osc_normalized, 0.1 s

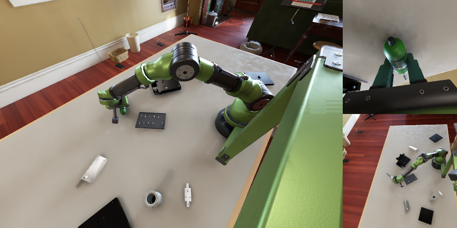R 515 285 26, 45 -31 -84, 57 82 0, 31. Camera 28 444 537, 38 -45 -81, -76 -65 0

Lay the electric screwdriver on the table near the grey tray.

[0.000, 0.001, -0.010, 0.000, 0.000, 0.000, 1.00]
